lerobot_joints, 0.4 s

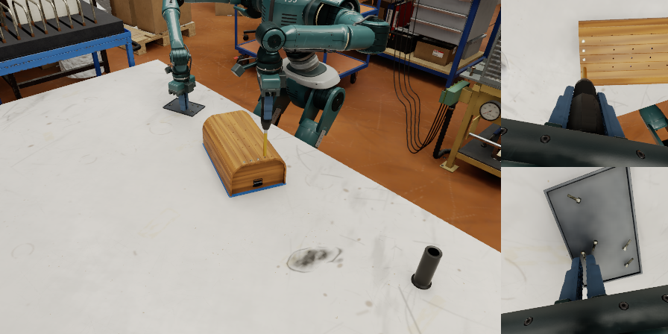R joints 92 40 -124 102 -96 58 137, 431 -197 785, 0 1 -100, -96 -27 0, 7. L joints 107 54 -100 80 -81 95 -11, 517 357 1031, 0 0 -100, -60 -80 0, 31. Torso joints 379. Base. Camera 1225 1058 1586, -54 -59 -60, -74 67 1
{"right_j1.pos": 92.4, "right_j2.pos": 40.3, "right_j3.pos": -123.7, "right_j4.pos": 102.2, "right_j5.pos": -95.5, "right_j6.pos": 58.0, "right_j7.pos": 137.2, "right_grip.pos": 7, "left_j1.pos": 106.7, "left_j2.pos": 54.3, "left_j3.pos": -99.7, "left_j4.pos": 80.3, "left_j5.pos": -80.9, "left_j6.pos": 95.5, "left_j7.pos": -11.0, "left_grip.pos": 28, "t1.pos": 378.7, "forward.pos": 0.0, "left.pos": 0.0, "turn_left.pos": 0.0}

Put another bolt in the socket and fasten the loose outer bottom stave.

{"right_j1.pos": 92.3, "right_j2.pos": 40.2, "right_j3.pos": -123.7, "right_j4.pos": 102.2, "right_j5.pos": -95.5, "right_j6.pos": 58.0, "right_j7.pos": 137.2, "right_grip.pos": 16, "left_j1.pos": 106.2, "left_j2.pos": 54.5, "left_j3.pos": -99.8, "left_j4.pos": 80.5, "left_j5.pos": -81.1, "left_j6.pos": 95.0, "left_j7.pos": -11.0, "left_grip.pos": 0, "t1.pos": 378.8, "forward.pos": 0.0, "left.pos": 0.2, "turn_left.pos": 0.0}
